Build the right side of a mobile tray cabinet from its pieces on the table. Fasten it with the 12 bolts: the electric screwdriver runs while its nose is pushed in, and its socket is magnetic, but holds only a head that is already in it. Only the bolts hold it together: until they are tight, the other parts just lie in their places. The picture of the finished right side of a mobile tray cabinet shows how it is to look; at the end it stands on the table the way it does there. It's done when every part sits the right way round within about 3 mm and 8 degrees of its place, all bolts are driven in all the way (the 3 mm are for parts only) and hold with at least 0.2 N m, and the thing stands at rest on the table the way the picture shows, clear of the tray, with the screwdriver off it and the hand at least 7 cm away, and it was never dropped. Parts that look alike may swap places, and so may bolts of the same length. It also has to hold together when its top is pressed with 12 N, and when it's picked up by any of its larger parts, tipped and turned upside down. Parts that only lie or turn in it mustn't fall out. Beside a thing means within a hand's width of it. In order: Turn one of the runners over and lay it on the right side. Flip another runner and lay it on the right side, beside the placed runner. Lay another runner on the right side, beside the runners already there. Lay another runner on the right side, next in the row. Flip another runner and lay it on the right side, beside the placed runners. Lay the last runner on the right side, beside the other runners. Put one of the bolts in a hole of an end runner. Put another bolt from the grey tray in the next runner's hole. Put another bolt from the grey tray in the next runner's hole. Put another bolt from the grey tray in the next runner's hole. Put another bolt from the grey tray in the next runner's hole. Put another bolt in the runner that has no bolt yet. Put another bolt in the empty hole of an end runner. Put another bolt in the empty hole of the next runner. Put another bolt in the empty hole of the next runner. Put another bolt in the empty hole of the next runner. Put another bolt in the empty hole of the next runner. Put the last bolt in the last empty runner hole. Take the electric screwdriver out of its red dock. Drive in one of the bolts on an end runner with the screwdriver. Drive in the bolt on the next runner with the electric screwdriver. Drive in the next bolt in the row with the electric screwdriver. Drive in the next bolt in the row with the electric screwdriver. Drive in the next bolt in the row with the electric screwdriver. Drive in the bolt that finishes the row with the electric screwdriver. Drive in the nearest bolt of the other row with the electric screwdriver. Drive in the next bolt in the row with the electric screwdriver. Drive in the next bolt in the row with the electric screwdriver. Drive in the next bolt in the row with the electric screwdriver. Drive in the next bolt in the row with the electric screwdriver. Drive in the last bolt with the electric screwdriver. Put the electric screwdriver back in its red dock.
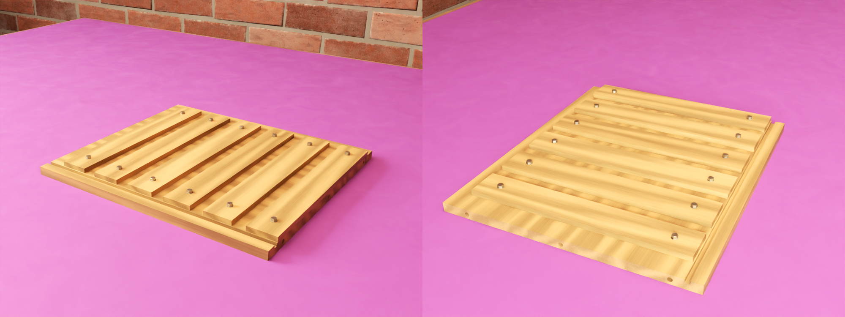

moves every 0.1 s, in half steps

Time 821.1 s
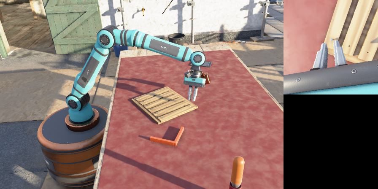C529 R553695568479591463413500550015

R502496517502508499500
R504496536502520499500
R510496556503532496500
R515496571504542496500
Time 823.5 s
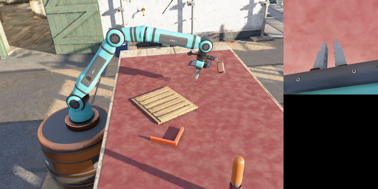C529 R572694637480598507540502592015

R525496583497550495500
R526496581497550495500
R526496581496550493500
R525496582495548494500
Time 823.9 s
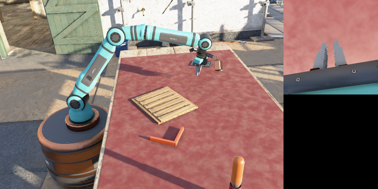C529 R576694650485598510563501578015

R526496581495548494500
R526496581496548496500
R525496579496550496500
R525494579496550496500
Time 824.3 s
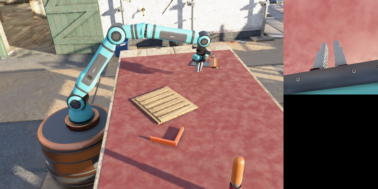C529 R580693662491599511581501558015

R525496579494552496500
R525498579494552496500
R526500581492552497500
R526500581492552497500
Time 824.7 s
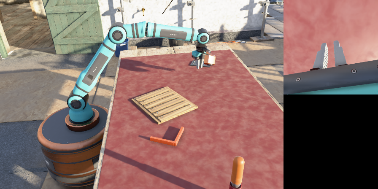C529 R584693674496600509594501533015

R527500582492552497500
R527502582495552498500
R527504582495552498500
R525506582493552499500
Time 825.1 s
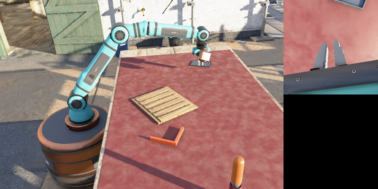C529 R589694687500600506600500505015

R521506579494550501500
R520506577494548501500
R519510575494546501500
R520514573494546501500
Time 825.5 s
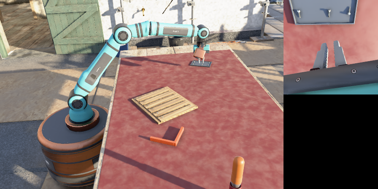C529 R592695699501600502598500479015

R519516571495544503500
R517514556496536502500
R512514539498526501500
R506508522
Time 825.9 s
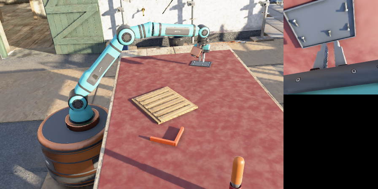C529 R595698709500600499591499458015

R502504508
R499502503500502500500
hold
hold
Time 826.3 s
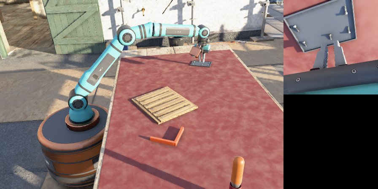C529 R595699711500600498590499456015

hold
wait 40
R500498500500500500503
R503504505
R508512512500498500493
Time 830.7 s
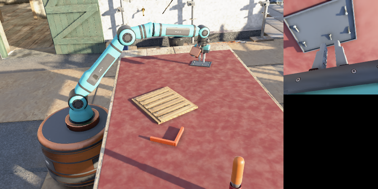C529 R596699711500600498590499456018

R510524520
R511530523500496500500
R509528518
R504520509
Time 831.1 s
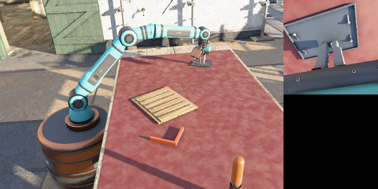C529 R597704714500600498590499457011

R501514502
R499508498
hold
hold
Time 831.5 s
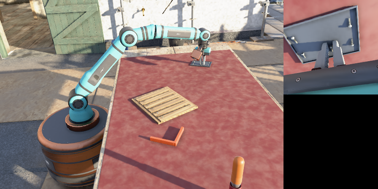C529 R598706715500600498591499458011

hold
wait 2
R497498499502500499489
hold
hold
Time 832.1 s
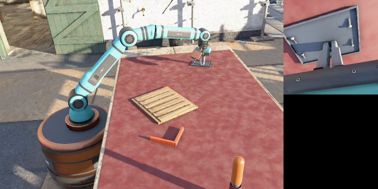C529 R598706715500600499591499458006

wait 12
R499492498
R496488497
R495480494
R493474490
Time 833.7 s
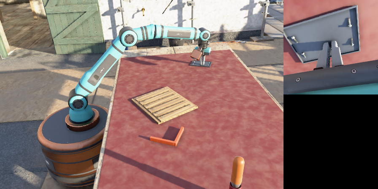C529 R598705715500600499591499458006

R494476487
R493482486
R494490487
R496492491500498500500
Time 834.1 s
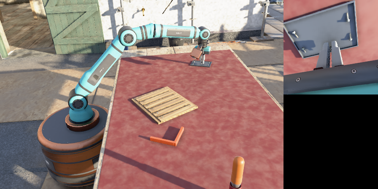C529 R597703713500600499591499457006

R497494495500482500500
R498494496500460500500
R499496498500430500500
R499496498500402500500
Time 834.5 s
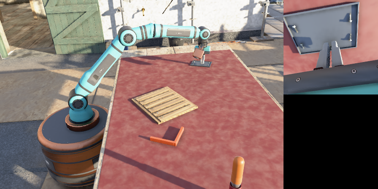C529 R597702712500600499596500473006

R499496498499384498500
R497496499499374498500
R497496499499372498500
R497496499500370500500
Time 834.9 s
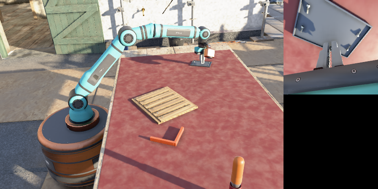C529 R597702712500600498596500528006

R499498498500370500500
R499498498502370499500
R497498499502370499500
R497496499502370499500
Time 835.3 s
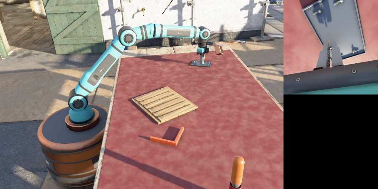C529 R597702712500600498555502584006

R497494499502370499500
R500496500500370500500
R500496500500370500500
R500496500500370500500
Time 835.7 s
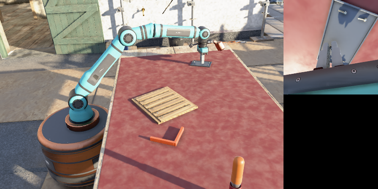C529 R597702712500600498479502598006

R499498498502370499500
R496498497502372499500
R496498496502388499500
R496496497500410500500
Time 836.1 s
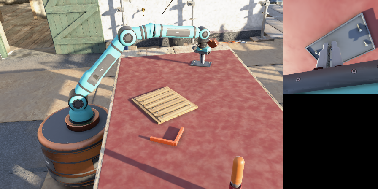C529 R597702712501600499421502562006

R496496497500442500500
R499498498501468502500
R499504498
R498510496
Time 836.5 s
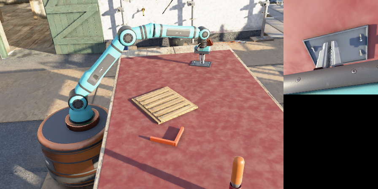C529 R597703712501600499408501540006

R498516496
R498516496
R499514498
R499510498
